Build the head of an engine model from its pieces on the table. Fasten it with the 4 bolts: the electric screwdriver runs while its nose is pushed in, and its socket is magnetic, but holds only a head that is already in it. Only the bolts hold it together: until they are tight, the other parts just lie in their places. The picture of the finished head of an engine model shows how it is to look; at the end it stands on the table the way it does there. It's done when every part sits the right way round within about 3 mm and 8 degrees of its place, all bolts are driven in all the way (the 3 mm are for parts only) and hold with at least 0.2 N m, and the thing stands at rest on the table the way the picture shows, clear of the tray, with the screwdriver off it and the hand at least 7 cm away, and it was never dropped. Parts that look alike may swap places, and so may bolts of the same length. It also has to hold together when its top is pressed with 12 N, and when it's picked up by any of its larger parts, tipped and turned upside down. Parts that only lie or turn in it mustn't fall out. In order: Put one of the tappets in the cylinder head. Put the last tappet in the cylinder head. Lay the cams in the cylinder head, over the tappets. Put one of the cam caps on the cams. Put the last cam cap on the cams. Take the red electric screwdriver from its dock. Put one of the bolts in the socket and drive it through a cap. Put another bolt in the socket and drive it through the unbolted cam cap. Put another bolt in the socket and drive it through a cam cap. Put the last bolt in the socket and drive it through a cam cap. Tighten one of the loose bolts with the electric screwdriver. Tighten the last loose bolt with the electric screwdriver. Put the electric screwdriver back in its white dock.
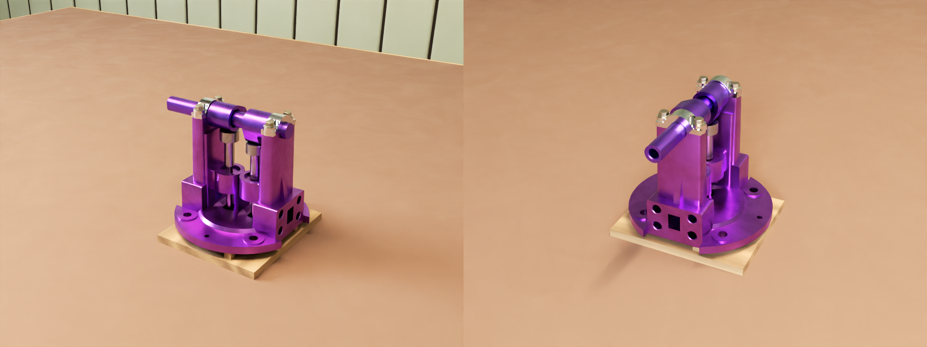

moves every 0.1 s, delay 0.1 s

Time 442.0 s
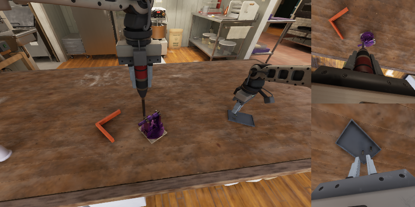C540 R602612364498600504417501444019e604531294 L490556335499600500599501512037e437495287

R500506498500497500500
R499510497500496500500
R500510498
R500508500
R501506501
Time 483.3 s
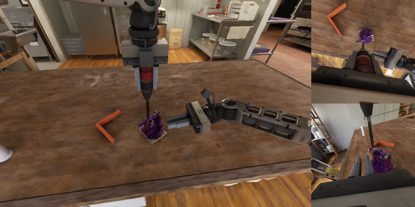C540 R511588323403521488488501599012e612560278 L494555331499600501599501513037e438493286

L499500499
L499500500
L500501500
L500501500
L501501500
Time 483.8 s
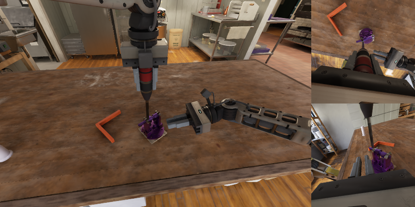C540 R511588323403521488488501599012e612560278 L494555331499600501599501513037e437493286

L501501500
L500502500
hold
L499503500
hold
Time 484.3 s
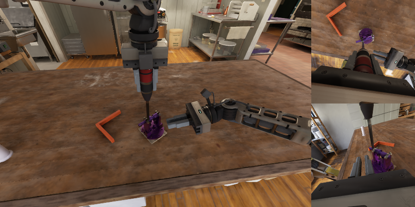C540 R511588323403521488488500599012e612560278 L494556331500600501599500513037e437494286

hold
hold
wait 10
L500500500
L500497500
L500496500
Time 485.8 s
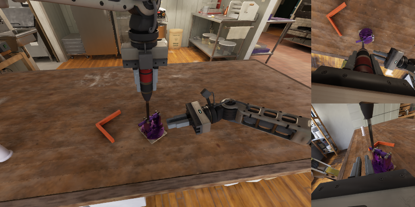C540 R511588323403521488488501599012e612560278 L494556331499600501599500513037e437494286

L500494500
hold
hold
hold
hold
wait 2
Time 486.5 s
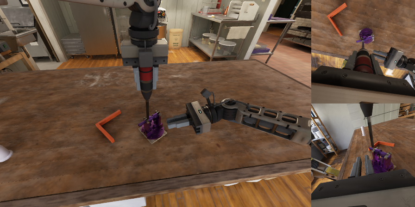C540 R511588323403521488488501599012e613560278 L494555331499600501599501513037e438493286

hold
hold
hold
hold
hold
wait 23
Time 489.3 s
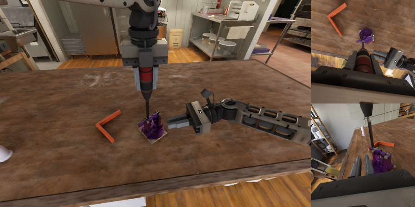C540 R511588323403521488488501599012e613560278 L494555331499600501599501513037e438493286

hold
hold
hold
hold
hold
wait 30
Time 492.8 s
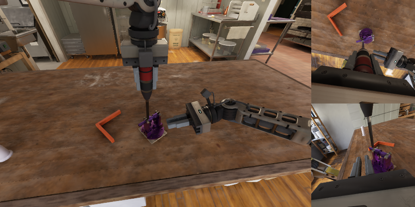C540 R511588323403521488488501599012e612560278 L494555331499600501599501513037e438493286

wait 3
L499500499
hold
L499500499
L500500500
L501501500
L501501500
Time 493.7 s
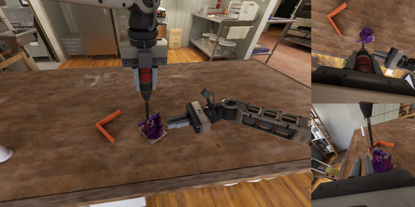C540 R511588323403521488488501599012e612560278 L494555331499600501599501513037e437493286

L500501500
L499501500
L500501500
L500501500
L500501500
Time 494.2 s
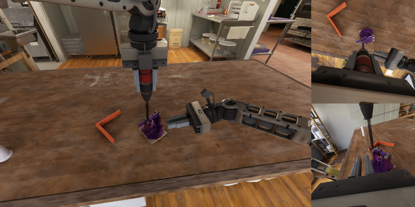C540 R511588323403521488488501599012e613560278 L494556331499600501599501513037e437494286

L500501500
hold
hold
hold
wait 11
L500500500
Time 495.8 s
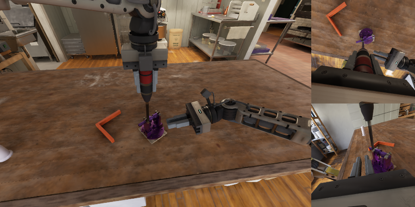C540 R511588323403521488488501599012e612560278 L494557331499600501599501513037e437494286

hold
L500500500
L500500500
L500501499
L500501499
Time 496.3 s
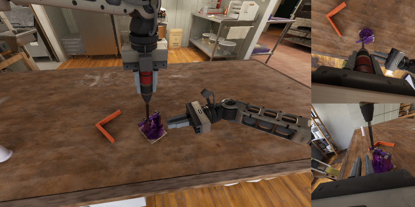C540 R511588323403521488488501599012e612560278 L494558331499600501599501513037e437494286

L500501499
hold
hold
hold
hold
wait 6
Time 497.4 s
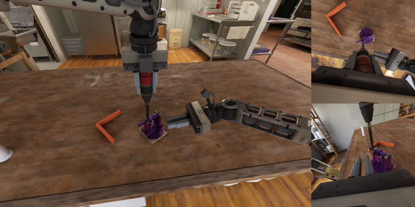C540 R511588323403521488488501599012e612560278 L494558331499600501599501513037e437494286

hold
hold
hold
hold
hold
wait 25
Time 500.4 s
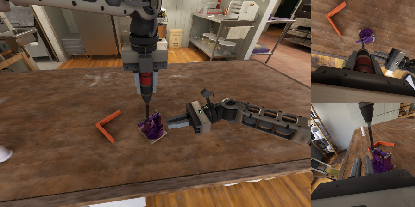C540 R511588323403521488488501599012e612560278 L494558331499600501599501513037e437494286

hold
hold
hold
hold
hold
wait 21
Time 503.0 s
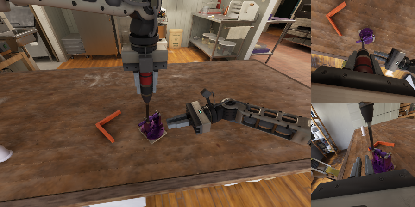C540 R511588323403521488488501599012e612560278 L494558331499600501599501513037e437494286

hold
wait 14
L500501500
L501502500
L500503500
L500504500
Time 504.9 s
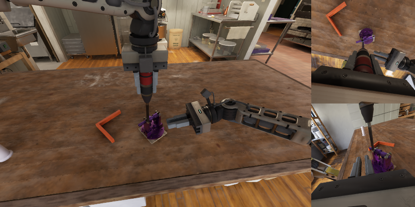C540 R511588323403521488488500599012e613560278 L494558331499600501599501513037e437494287

L499504500
L499504500
L500504500
L500504500
hold
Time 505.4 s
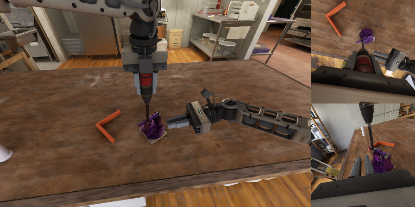C540 R511588323403521488488500599012e612560278 L494559331499600501599501513037e437495287

hold
hold
hold
hold
hold
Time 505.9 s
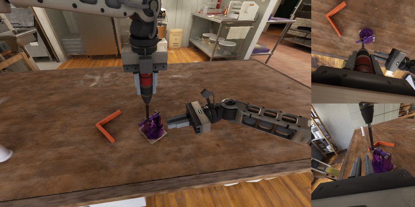C540 R511588323403521488488500599012e612560278 L494559331499600501599501513037e437495287

hold
hold
hold
hold
hold
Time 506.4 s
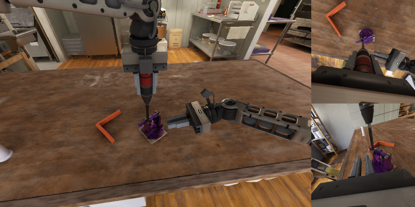C540 R511588323403521488488500599012e612560278 L494559331499600501599501513037e437495287

hold
hold
hold
hold
hold
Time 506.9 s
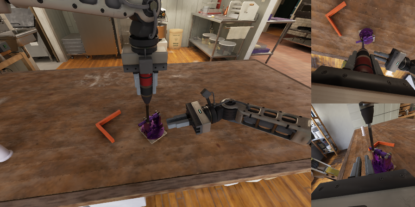C540 R511588323403521488488500599012e612560278 L494559331499600501599501513037e437495287

hold
hold
hold
hold
hold
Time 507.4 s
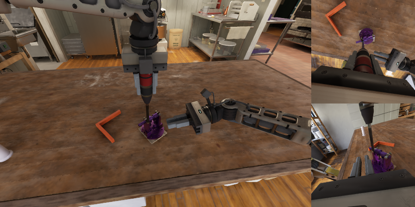C540 R511588323403521488488500599012e613560278 L494559331499600501599501513037e437495287

hold
hold
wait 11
L500504501
hold
L500504500
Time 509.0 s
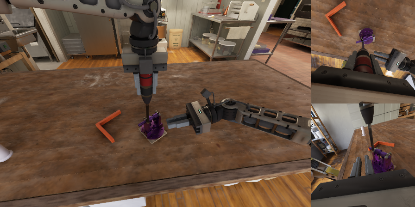C540 R511588323403521488488500599012e612560278 L494559331499600501599501513037e437495287

L500504500
hold
hold
hold
hold
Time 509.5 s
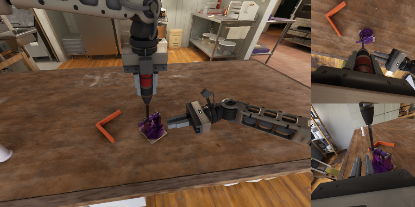C540 R511588323403521488488500599012e612560278 L494559331499600501599501513037e437495287

hold
hold
hold
L500504500
hold
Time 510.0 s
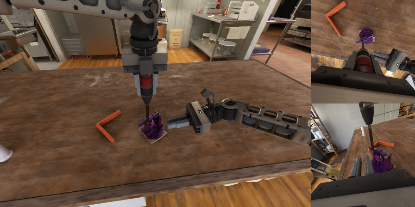C540 R511588323403521488488500599012e612560278 L494559331499600501599501513037e437495287

hold
L500504501
hold
hold
L500504500
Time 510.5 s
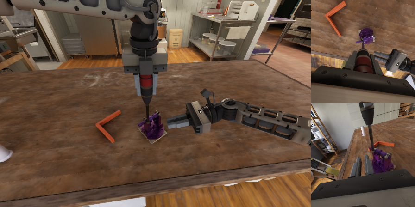C540 R511588323403521488488500599012e612560278 L494560331499600501599501513037e437495287

hold
hold
hold
hold
hold
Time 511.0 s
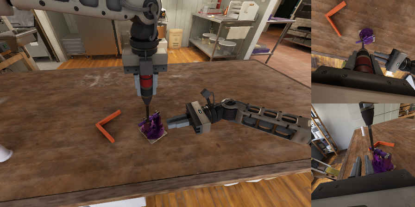C540 R511588323403521488488500599012e612560278 L494560331499600501599501513037e437495287

L500504500
L501504500
hold
hold
hold
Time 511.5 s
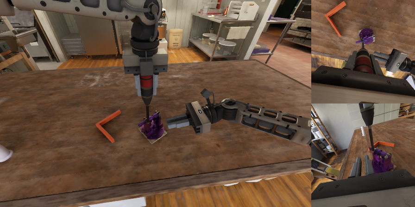C540 R511588323403521488488500599012e613560278 L494560331499600501599501513037e438495287

hold
hold
hold
hold
hold
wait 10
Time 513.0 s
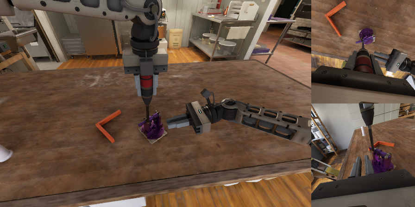C540 R511588323403521488488500599012e613560278 L494560331499600501599501513037e438495287

hold
hold
hold
hold
hold
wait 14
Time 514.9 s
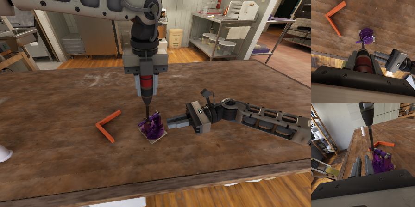C540 R511588323403521488488500599012e613560278 L494560331499600501599501513037e438495287

hold
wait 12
R504500501
R511498502 L500502500
R518498503496501498500 L500501500
R522499505488503494500e508485497 L500500500
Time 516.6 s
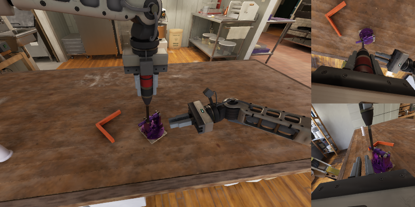C540 R514587323403522488488501599012e613559277 L494560331499600501599501513037e438495287

R522501508481505491504 L501500500500499500500
R521504509477507489500 L501500500500497500500
R519506509474509487500 L500500500500497500500
R519507509473510487497 L499499500500498499500
R519507509474511487500 L499498500
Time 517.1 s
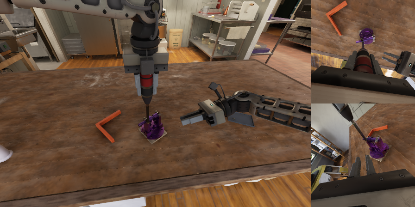C540 R525589327407535488504540592015e617552276 L494559331498600501599501516037e438495287

R521506509475513487500 L500496500
R521505510475514487500 L500495500
R519506509475514487500 L501493500
R518507509476515487500
R519507509476516488505 L500497500
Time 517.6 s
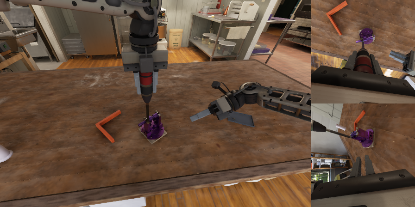C540 R536592332415551490536572560013e618547277 L494558331499600501599501516037e437494286

R520506509477518488500
R520506509478518487500e500489503
R520506510478519487500
R520506510479520488500
R520506510480520488500
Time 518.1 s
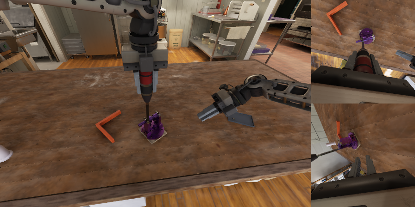C540 R547596337425566492565575510018e618542278 L494558331499600501599501516037e437494286

R520506509481521488500
R520505509481522489503
R520505508482523489500
R520504508483524489500
R520504508484524488496
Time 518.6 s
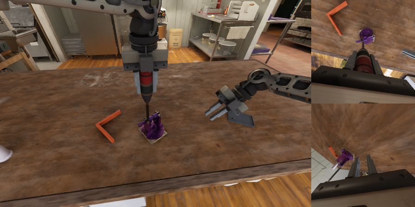C540 R558598342438578495572555458021e617539279 L494558331499600501599501516037e437494286

R520505508484525489500
R520505507485525489500
R521505507486526489500
R520505508487526489500
R520505509488527489500e497492505
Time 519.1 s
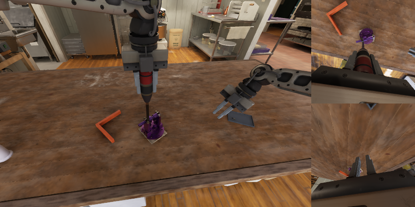C540 R568601346453588497550524417017e616537281 L494558331499600501599501516037e437494286

R521504509489527490504
R522504509491528490500
R522505509491528490500
R522505509492529490500
R521505509493529490500
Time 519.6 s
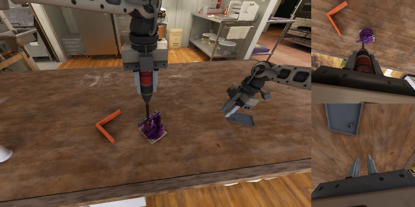C540 R580603351469595500505501400021e614534283 L494557331499600501599501516037e437494286

R521505509495529490500
R521505509496529490503
R521505509496530491500
R520504509497530491496
R518505508499527492500
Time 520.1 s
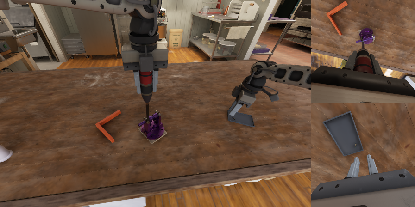C540 R591606356487599502452496413024e612533286 L494557331499600501599501516037e437494286

R514507506500521494500
R509510503500513496500
R505511501500506498500e496500504
R502510500
R500508500
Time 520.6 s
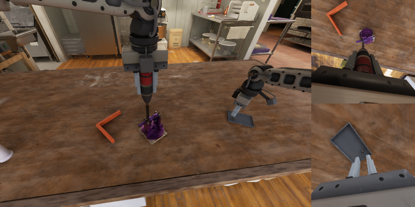C540 R597611358497600504429500429020e610534288 L494558331499600501599501516037e437494286

R500506500
R500502501500500500500
hold
hold
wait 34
R500500500500497500500
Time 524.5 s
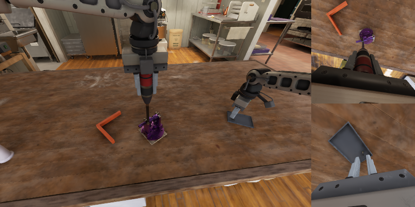C540 R596614359496600504430500429020e610535290 L494559331499600501599501517037e437494287

R499501500500493500500
R499502499500489500500
R499503498500486500500
R499503498500485500497
R499504498500485500507
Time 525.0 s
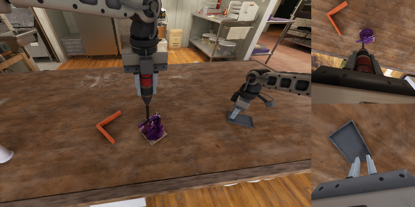C540 R596614359496600503441500419020e610535290 L494559331499600501599501517037e437494287

R499505499500489500490
R500508500500495500493
R500509501
R500507500
R499504499
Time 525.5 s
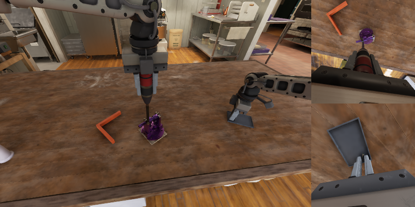C540 R596618359495600502455500411010e609537291 L494559331499600501599501517037e437494287

hold
hold
R500501499500500500490
hold
hold
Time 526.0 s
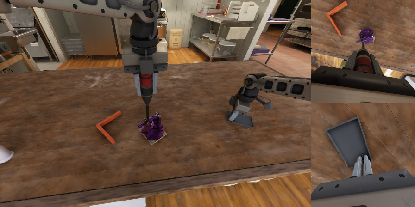C540 R596619359496600503455501411001e609537291 L494559331499600501599501517037e437494287

hold
hold
hold
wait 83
R500496500 L502495500
R500488501 L503488499
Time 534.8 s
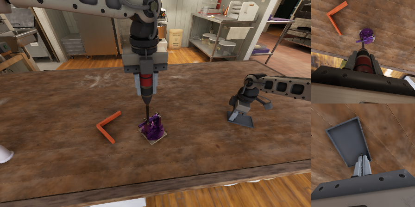C540 R596619358496600503455500411002e609537291 L494559331499600501599501517037e437494287

R497482501500495502500 L514485499500501500500
R492482498500487505500 L528488499
R486488495501480508500 L536492500500502500500
R480494493502475510500 L534494502
R477496492503472511500 L526494502500501500500
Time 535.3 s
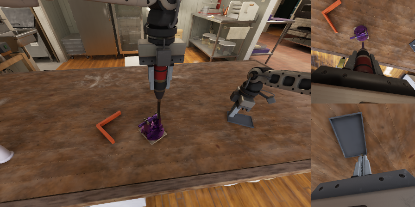C540 R591611357487599502475499403002e611535289 L506553331499600501599501515037e446494287

R476496492504471512500 L518496501
R477496493505471512500 L511497500
R478496493507471513500 L507498499
R478496492508472513500 L504498500
R479497492509473513500 L502499500500501500500
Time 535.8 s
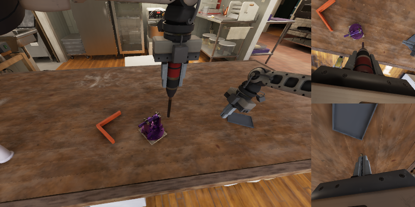C540 R579609353465594498527508404002e612538287 L513552332499600501599501514037e456496288

R478497493511473513500
R477496493512473513500
R477495493513474513500
R478495493514475514500e501504498
R479496493515476514500
